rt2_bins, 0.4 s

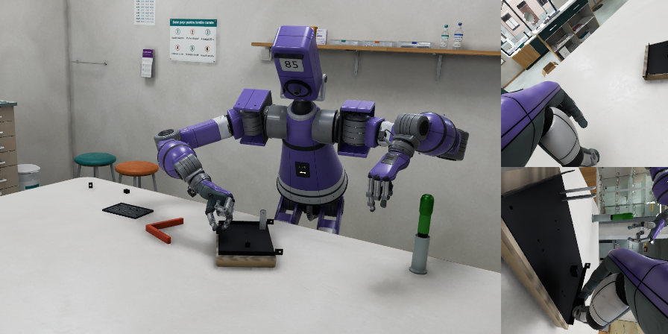R 581 -100 837, 71 27 -65, -30 95 7, 2, tips 16 35 124, 17 57 125, 7 45 62, -10 43 56. L 540 320 953, 0 1 -100, -91 42 0, 21, tips 15 -21 125, 16 -72 126, 6 -43 74, -10 -40 66. Base. Camera 1805 409 1324, -92 -32 -23, -34 94 4

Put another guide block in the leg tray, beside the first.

0 130 145 110 129 123 142 255 128 128 128 128 128 128 128 128 128 128 128 128 128 128 128 128 128 128 197 128 128 128 128 128 128 128 128 128 128 128 128 128 128 128
